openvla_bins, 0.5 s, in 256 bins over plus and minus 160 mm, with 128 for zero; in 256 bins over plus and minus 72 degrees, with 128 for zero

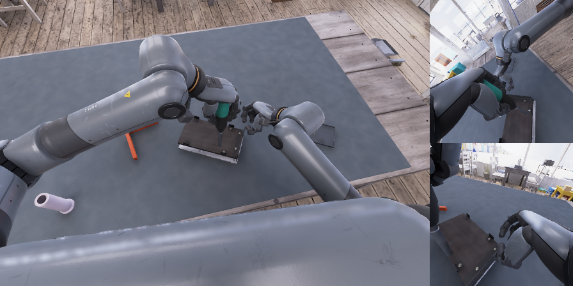R 104 -60 673, -44 46 77, -10 -88 47, 3, tips 17 32 108, 25 60 109, 6 44 75, -13 40 66. L 17 -67 522, 1 46 89, -93 34 -16, 25, tips 17 -27 124, 25 -67 125, 6 -69 125, -14 -61 121. Base. Camera 689, 0 -46 -89

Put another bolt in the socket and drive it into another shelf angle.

205 129 117 97 155 168 7 128 128 128 128 128 128 128 128 128 128 128 128 128 128 128 128 128 128 26 128 128 128 128 128 128 128 128 128 128 128 128 128 128 128
